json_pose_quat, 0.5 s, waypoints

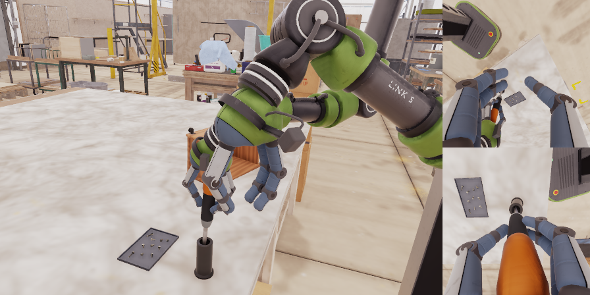R 485 37 199, 4 -4 -100, -97 23 -5, 20, tips 0 -19 144, 12 18 145, -12 18 145. L 409 261 343, 2 -2 -100, 82 58 0, 26, tips 0 22 145, 12 -21 146, -12 -21 147. Base. Camera 407 650 565, 8 -93 -35, -99 -10 4
{"right": {"position": [0.485, 0.037, 0.199], "rotation": [0.002, -0.621, 0.783, -0.027], "gripper": 0.020, "thumb": [0.000, -0.019, 0.144], "index": [0.012, 0.018, 0.145], "middle": [-0.012, 0.018, 0.145]}, "left": {"position": [0.409, 0.261, 0.343], "rotation": [0.013, 0.461, 0.888, -0.005], "gripper": 0.026, "thumb": [0.000, 0.022, 0.145], "index": [0.012, -0.021, 0.146], "middle": [-0.012, -0.021, 0.147]}, "base": [0.000, 0.000, 0.000]}

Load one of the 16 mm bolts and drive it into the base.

{"right": {"position": [0.483, 0.041, 0.252], "rotation": [0.000, -0.621, 0.783, -0.027], "gripper": 0.005, "thumb": [0.000, -0.001, 0.137], "index": [0.012, 0.006, 0.141], "middle": [-0.012, 0.005, 0.140]}, "left": {"position": [0.409, 0.261, 0.342], "index": [0.012, -0.020, 0.147]}}
